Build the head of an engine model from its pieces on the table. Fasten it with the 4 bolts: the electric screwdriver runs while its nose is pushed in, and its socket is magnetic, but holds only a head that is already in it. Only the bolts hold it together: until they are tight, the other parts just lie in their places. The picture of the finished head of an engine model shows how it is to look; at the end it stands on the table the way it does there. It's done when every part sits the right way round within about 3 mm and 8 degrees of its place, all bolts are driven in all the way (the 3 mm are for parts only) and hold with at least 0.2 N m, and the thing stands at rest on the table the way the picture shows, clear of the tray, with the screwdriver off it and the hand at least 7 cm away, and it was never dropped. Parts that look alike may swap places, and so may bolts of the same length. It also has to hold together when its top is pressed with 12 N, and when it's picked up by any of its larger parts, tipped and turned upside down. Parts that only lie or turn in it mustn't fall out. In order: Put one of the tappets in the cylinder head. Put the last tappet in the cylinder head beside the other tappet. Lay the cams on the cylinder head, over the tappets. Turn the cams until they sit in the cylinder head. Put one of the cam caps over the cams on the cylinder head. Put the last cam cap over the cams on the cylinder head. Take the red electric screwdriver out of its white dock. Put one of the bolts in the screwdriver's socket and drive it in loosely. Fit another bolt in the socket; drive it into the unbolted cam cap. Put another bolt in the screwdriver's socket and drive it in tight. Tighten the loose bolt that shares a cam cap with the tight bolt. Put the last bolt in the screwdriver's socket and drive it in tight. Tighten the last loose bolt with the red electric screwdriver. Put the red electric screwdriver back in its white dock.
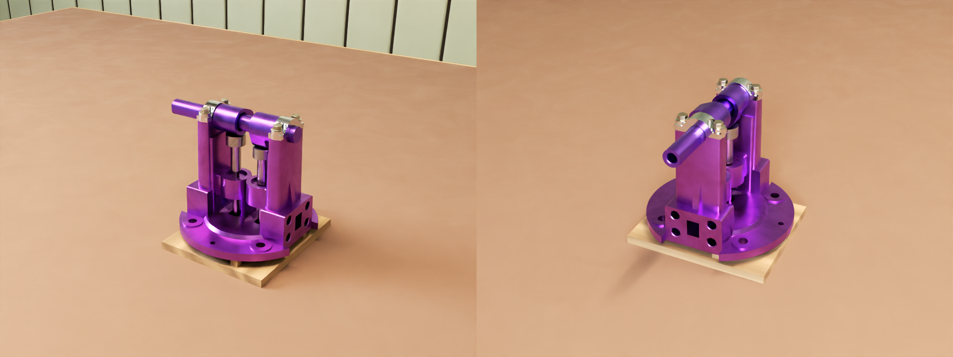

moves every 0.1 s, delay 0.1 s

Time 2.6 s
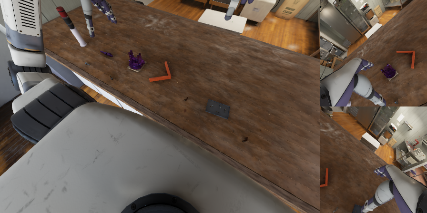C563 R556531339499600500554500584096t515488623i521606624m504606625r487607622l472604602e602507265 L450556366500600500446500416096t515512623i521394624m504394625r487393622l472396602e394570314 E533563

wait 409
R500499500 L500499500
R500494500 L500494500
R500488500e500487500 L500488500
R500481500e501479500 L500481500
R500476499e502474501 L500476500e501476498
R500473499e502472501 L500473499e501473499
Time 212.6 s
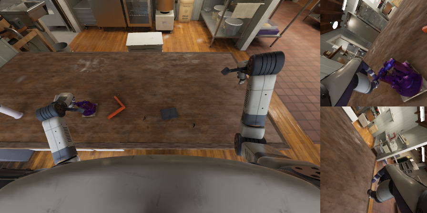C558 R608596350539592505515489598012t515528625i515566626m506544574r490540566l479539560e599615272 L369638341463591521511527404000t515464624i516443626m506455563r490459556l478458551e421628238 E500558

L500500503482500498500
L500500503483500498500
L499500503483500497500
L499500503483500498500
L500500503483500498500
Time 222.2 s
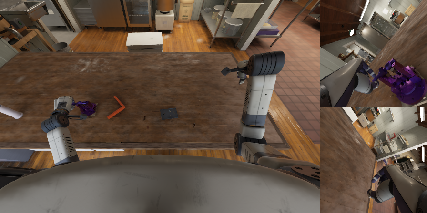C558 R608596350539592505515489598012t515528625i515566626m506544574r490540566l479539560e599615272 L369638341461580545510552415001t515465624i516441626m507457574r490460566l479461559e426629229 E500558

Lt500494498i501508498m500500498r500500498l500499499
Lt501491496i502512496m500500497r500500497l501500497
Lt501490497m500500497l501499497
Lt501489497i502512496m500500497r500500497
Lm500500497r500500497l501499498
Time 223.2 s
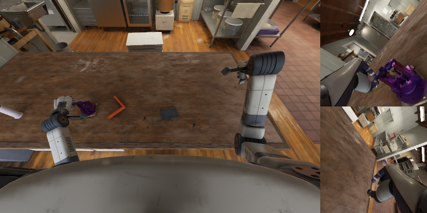C558 R608596350539592505515489598012t515528625i515566626m506544574r490540566l479539560e599615272 L369638341461581543510551414000t515463624i517442626m507457567r490460559l479460553e426629229 E500558

L500499504485500498500m500500497r500499498
L500499504482500498500m500499498r500499498l500499499
L500499504481500498500m500499498l500499499
L500499503481500498500t502489496m500499499r500499499
L499500503481500498500i501511496r500498499
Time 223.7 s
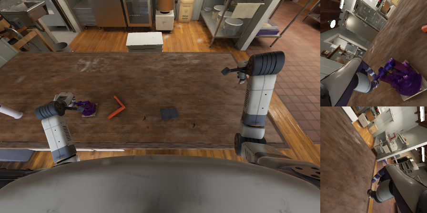C558 R608596350539592505515489598012t515528625i515566626m506544574r490540566l479539560e599615272 L369638341463591518511523403000t515463624i517442626m507456563r490458556l478458551e421628239 E500558

L499500504482500497500
L500500504482500497500
L500500504481500498500
L500500503481500498500
L500500504481500498500
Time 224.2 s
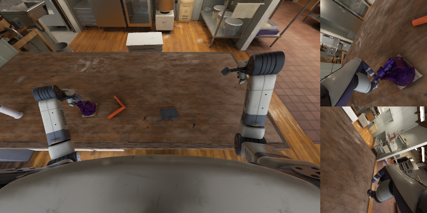C558 R608596350539592505515489598012t515528625i515566626m506544574r490540566l479539560e599615272 L369638342467593485511489401000t515464624i516443625m507455563r490457556l478458551e411622253 E500558

L500500504482500498500
L500501503481500498500
L500501503481500497500
L499501503483500498500
L500500503487500499500
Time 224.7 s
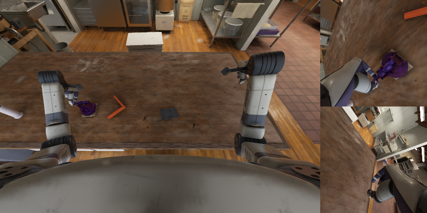C558 R608596350539592505515489598012t515528625i515566626m506544574r490540566l479539560e599615272 L369638342471584454510455411000t515464624i516443625m507455563r490457556l478458551e405613269 E500558

L500500502491500499500
hold
L500500500499500500500
hold
hold
hold
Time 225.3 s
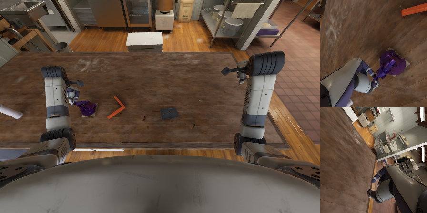C558 R608596350539592505515489598012t515528625i515566626m506544574r490540566l479539560e599615272 L369638343472579445510445417000t515464624i516443625m507455563r490457556l478458551e404608275 E500558

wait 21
Lt503489496
hold
hold
Lt502489497
hold
hold
hold
hold
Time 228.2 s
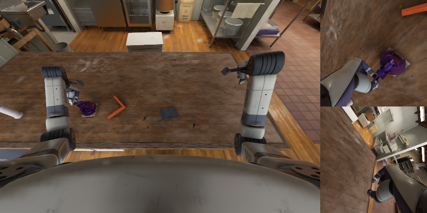C558 R608596350539592505515489598012t515528625i515566626m506544574r490540566l479539560e599615272 L369638343472579445510445417000t516464624i516443625m507455563r490457556l478458551e404608275 E500558

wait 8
Lt502490497i501509497
Lt501495499i501504499
Lt500501500i500499500
Lt500503500i500497500
Lt500505500i499496500
Lt500507500i499493500m500501503r500501502l500501501
Lm500503504r500502506l501502505
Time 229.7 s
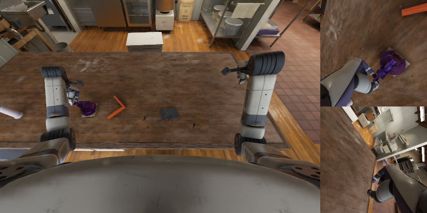C558 R608596350539592505515489598012t515528625i515566626m506544574r490540566l479539560e599615272 L369638343472579445510445417004t516467624i516440625m507455563r490457556l478458551e404608275 E500558

Lm500501507r500502504l500501504
Li500499500m500500504r500503504l500501503
Lm500500503r500502504l500500502
Lm499500502
Ll500500502
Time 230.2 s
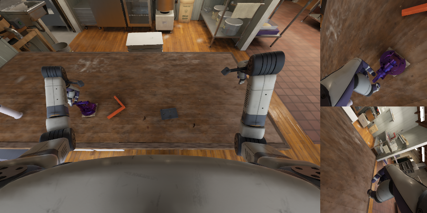C558 R608596350539592505515489598012t515528625i515566626m506544574r490540566l479539560e599615272 L369638343472579445510445417012t515472625i515434626m507457569r490461562l478460556e404608275 E500558

Lm500500502r500500502l500500502
Lm500500502
Lm500500502r500499502l501501502
Lm500499502
hold
hold
Lm500499501
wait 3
